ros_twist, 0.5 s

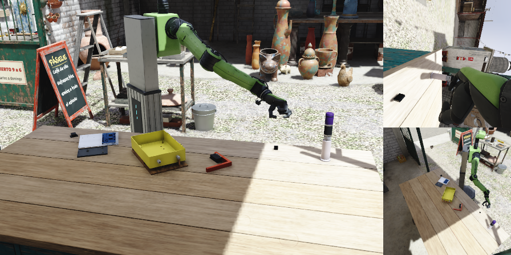R 242 -800 914, -52 -67 -54, 78 -63 3, 17, tips 17 24 107, 17 70 107, 6 43 74, -10 40 66. Base. Camera -1066 -2116 1590, 48 80 -37, 85 -53 -3

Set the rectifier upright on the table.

twist: {linear: {x: -0.030, y: -0.010, z: -0.005}, angular: {x: -0.02, y: 0.00, z: -0.04}}
gripper: {position: 0.018}
thumb: {thumb_x: 0.000, thumb_y: 0.000, thumb_z: 0.000}
index: {index_x: 0.000, index_y: 0.000, index_z: 0.000}
middle: {middle_x: 0.000, middle_y: 0.000, middle_z: 0.000}
ring: {ring_x: 0.000, ring_y: 0.000, ring_z: 0.000}
cmd_vel: {linear: {x: 0.000, y: 0.000}, angular: {z: -0.002}}
